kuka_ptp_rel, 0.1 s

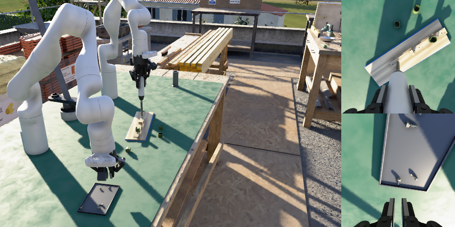R joints -9 48 30 91 -36 68 -16, 487 -462 68, -12 32 -94, -94 -35 0, 10. L joints 37 21 -3 98 1 61 -20, 390 63 218, 0 0 -100, -33 -94 0, 32. Camera 958 -1223 702, -28 86 -42, 95 31 1

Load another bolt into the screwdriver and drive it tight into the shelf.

R: PTP_REL {A1 -0.19, A2 0.67, A3 -0.08, A4 0.14, A5 -0.55, A6 -0.65, A7 -0.33}
L: GRIP(0.0)
